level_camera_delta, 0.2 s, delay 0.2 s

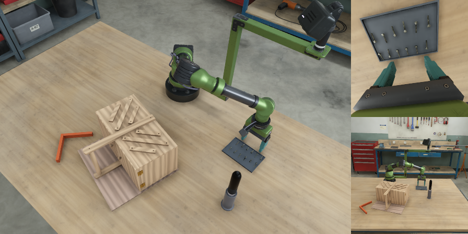R 319 966 694, 0 100 0, -72 0 70, 76. Camera 1745, 0 76 65, 100 0 0

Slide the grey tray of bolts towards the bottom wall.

R494505496
